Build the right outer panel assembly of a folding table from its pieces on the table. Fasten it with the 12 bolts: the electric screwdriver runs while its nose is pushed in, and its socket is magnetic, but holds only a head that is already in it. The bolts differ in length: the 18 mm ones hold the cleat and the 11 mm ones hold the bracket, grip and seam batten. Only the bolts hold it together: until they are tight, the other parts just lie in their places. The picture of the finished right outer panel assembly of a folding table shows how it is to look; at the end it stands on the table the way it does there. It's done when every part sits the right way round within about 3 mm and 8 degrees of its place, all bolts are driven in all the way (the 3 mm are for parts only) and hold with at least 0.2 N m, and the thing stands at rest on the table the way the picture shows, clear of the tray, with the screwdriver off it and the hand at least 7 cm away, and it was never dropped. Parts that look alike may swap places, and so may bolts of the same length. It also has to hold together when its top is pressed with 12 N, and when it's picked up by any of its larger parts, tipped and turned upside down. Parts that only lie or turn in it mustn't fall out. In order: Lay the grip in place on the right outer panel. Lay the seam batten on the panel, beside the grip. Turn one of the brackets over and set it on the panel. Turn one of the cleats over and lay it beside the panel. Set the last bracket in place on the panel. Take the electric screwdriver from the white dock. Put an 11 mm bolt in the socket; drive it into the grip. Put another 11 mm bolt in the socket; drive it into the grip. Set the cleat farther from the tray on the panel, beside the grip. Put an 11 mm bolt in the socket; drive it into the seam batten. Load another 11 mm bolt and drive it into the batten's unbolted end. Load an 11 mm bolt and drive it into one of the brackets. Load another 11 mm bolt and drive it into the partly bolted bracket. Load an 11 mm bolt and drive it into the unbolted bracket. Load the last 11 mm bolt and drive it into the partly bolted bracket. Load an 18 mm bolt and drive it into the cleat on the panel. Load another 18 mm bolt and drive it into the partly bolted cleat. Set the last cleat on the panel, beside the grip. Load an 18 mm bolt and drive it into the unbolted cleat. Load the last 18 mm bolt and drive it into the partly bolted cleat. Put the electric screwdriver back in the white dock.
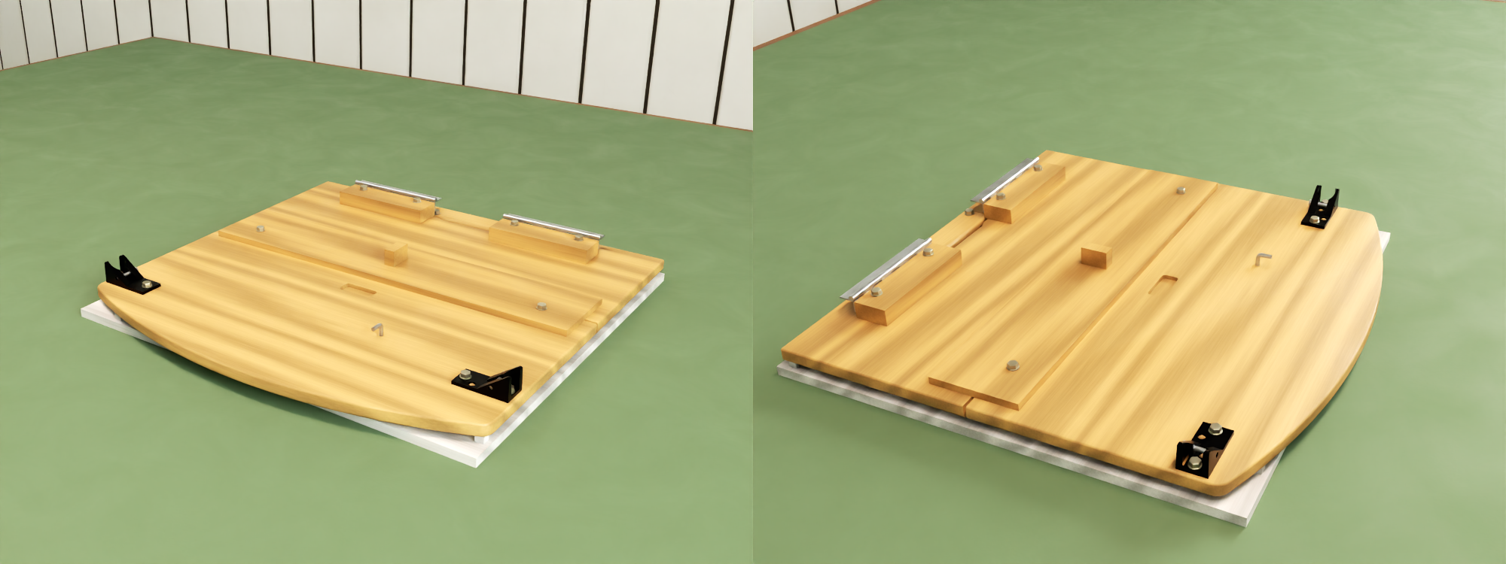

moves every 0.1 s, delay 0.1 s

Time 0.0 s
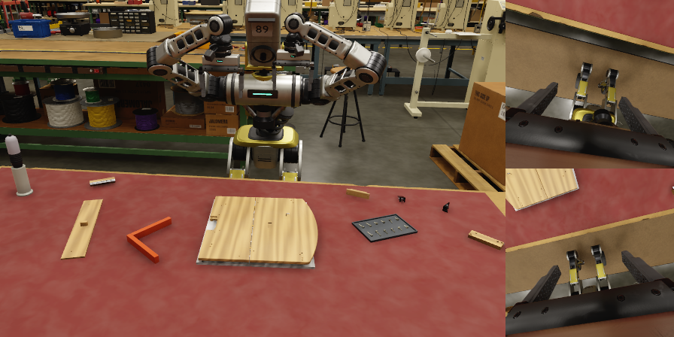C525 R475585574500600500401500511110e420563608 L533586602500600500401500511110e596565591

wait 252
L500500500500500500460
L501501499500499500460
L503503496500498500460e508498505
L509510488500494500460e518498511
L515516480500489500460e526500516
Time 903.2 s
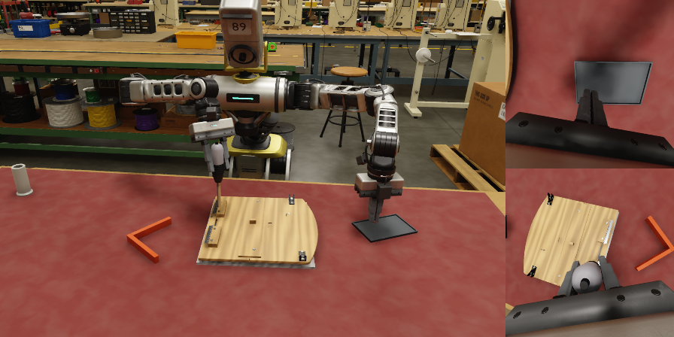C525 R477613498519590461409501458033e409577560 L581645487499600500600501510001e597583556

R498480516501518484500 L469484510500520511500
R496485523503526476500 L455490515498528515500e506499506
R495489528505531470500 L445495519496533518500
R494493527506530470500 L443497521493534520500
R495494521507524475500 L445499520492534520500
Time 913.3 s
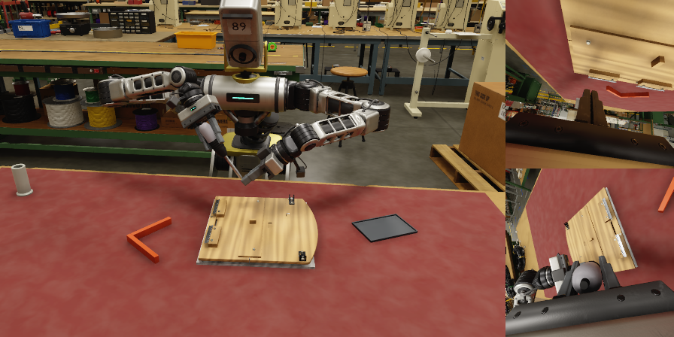C525 R474603514544575450419557513033e388582572 L493631514426566509487499401001e593594552

R503499500490484501500 L499500500507511499500
R503499500490484501500 L499499501507511500500
R503499501490484501500 L499499501508511499500
R502499501490484501500 L498499501508511499500
R502499501490484501500 L498499501507511499500
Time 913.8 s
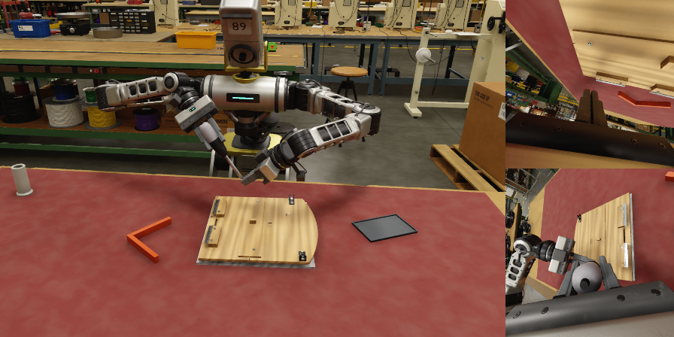C525 R475603514556566450418554480033e385586575 L493631514432566533468513406001e584595546

R503499501491484501500 L499499501507511499500
R503499501491485501500 L500499500507510499500
R502499501492487500500 L500500500507509499500
R501498501495491500500 L500499501505506500500
hold
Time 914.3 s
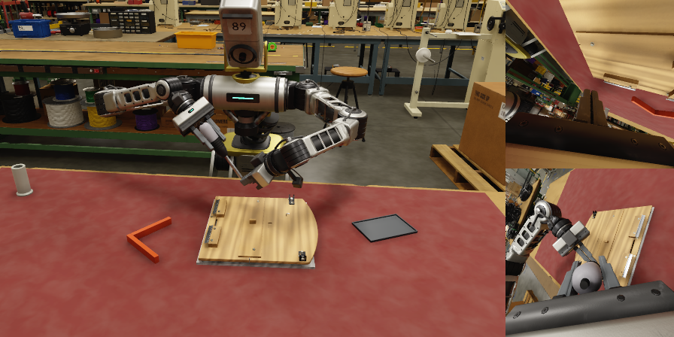C525 R476603514567560455426546451033e382591577 L493631514441561552452525416002e573596541

hold
hold
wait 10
L499501500500500500514
L499501500500500500512
hold
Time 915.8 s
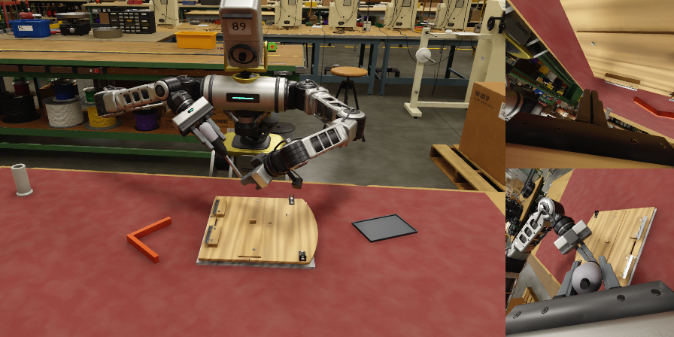C525 R476602514567560456427545449033e382591577 L493631514441560553451526417010e572597541

hold
hold
R500500500
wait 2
L503499499
L506499496
L511498493
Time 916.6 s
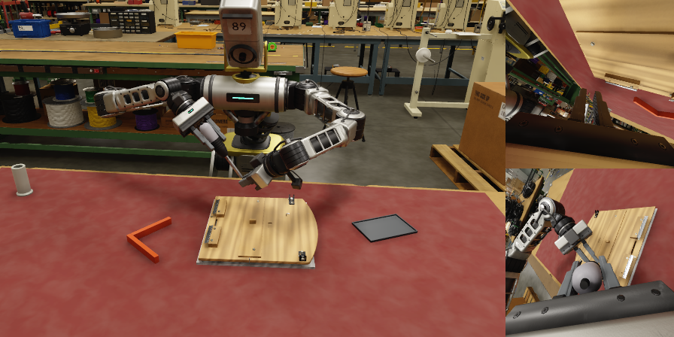C525 R476603514568559456427546449033e382592577 L493631514441560553451526417013e572597541

L515496490
R500499500500500501500 L514495490
R500500500500500502500 L507496494
R501502499500499508500e506489494 L504495496499501500500
R503505497500497517500 L507492495497502500500
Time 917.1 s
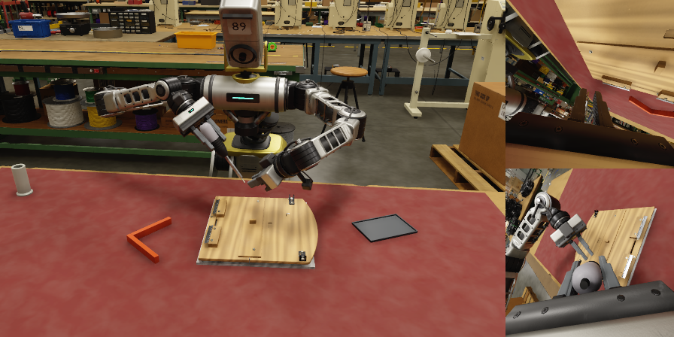C525 R476603514567561456426545449033e383591576 L499629510441560553451526417013e572596541

R505508496501495526500 L513490496490505500500
R505511495503493532500 L517490502481510501500
R504511496503493530500 L519489509473516502500e527482511
R502512497502494522500 L521490513467521501500
R500510498502497513500 L521490515464525499500
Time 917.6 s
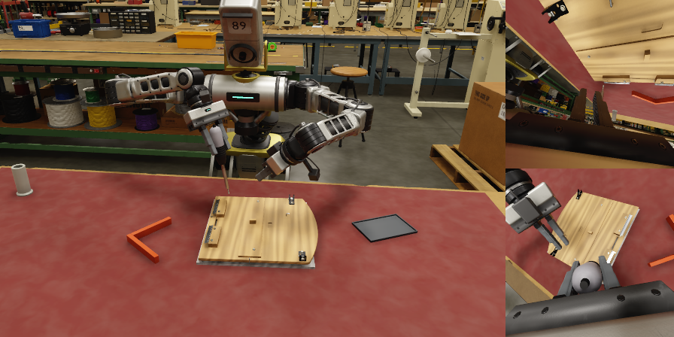C525 R479608512536586464419509442033e397579566 L506624511447573544439503421013e579590544

R500505499501499506500 L521490516464528497500
R500502500 L522490516467530494500
L522489515469531491500
L522488515471532489500
L522488517473532486500e514486515
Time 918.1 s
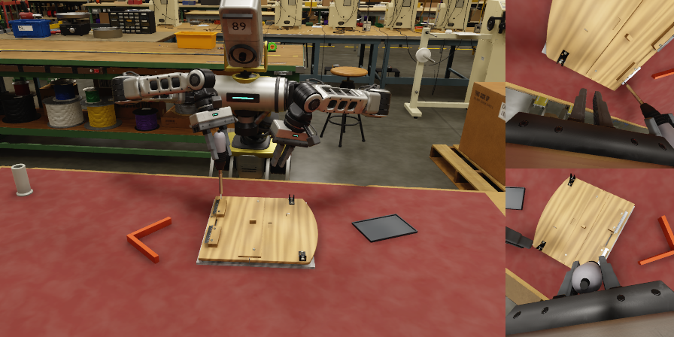C525 R478611511526590466420500440033e402577563 L518619519470595511408474473013e593582553

Re500496501 L521490516476530485500
L517491513481525486500
L512493508488517490500
L506497504495509494500
L502498501498504497500
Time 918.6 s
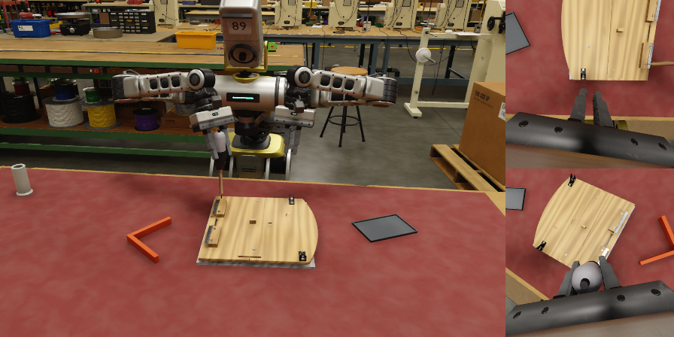C525 R479611511526590466420500440033e402576564 L527614526492598481404497527013e598577559

hold
L500500501
hold
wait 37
R500500501
R500502501
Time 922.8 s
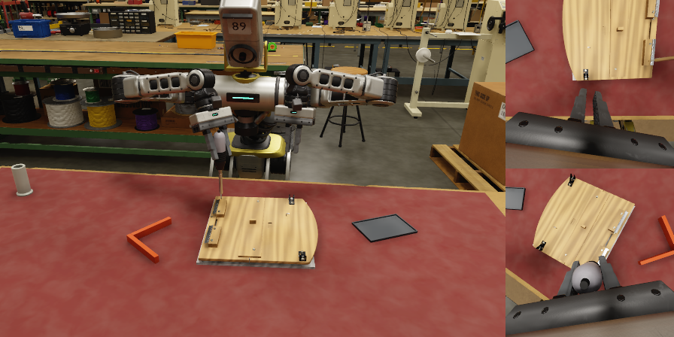C525 R479611511526590466420500440033e402576564 L528613527494598480405500531013e598576559

R499505500
R499506500
R500505500
R501503500
R501502501
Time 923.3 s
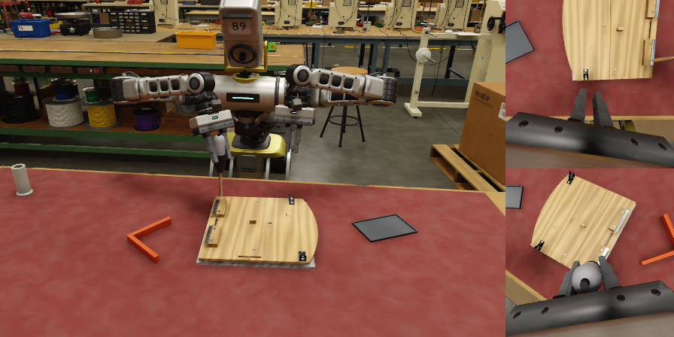C525 R478614511526590466420500440033e401577564 L528613527494598480405500531013e598576559

R500502501
hold
R500500500
R501500500
hold
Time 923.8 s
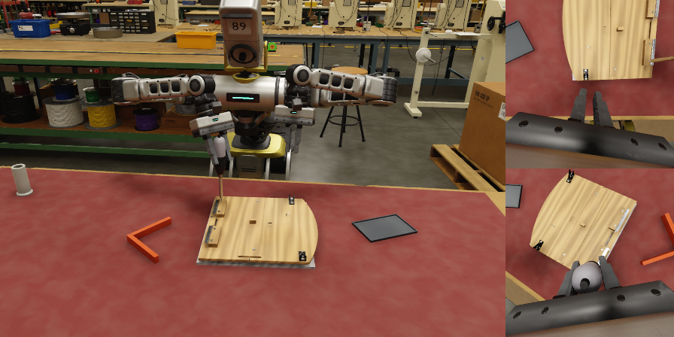C525 R478615511526590466420500440033e401578563 L528613527494598480405500531013e598576559

R500501500
R500500500
hold
hold
hold
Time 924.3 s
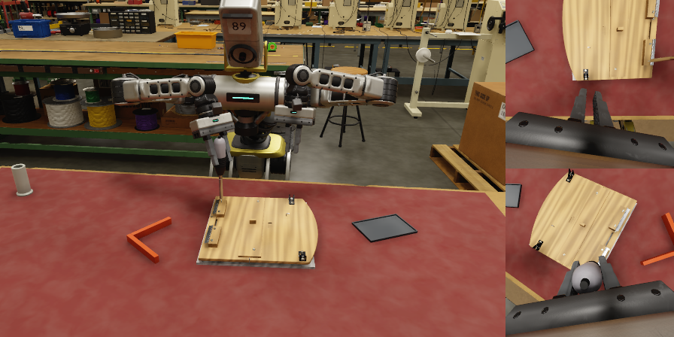C525 R479615511526590466420500440033e402578563 L528613527494598480405500531013e598576559

hold
hold
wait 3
R500503500
R500507500
R500511500
